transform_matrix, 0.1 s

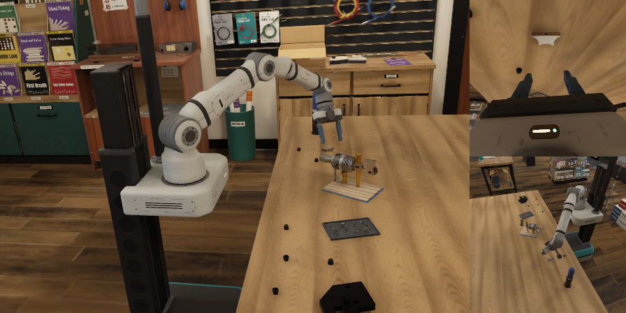R 549 461 69, 19 -43 -88, 92 40 0, 65. Base. Camera 558 -1391 758, -21 90 -38, 98 20 -7
matrix: -0.356 0.915 0.189 0.549 0.810 0.403 -0.426 0.461 -0.466 0.002 -0.885 0.069; gripper: 0.065
base: 0.000 0.000 0.000

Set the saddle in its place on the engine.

matrix: -0.296 0.940 0.167 0.536 0.820 0.340 -0.460 0.495 -0.489 0.001 -0.872 0.056
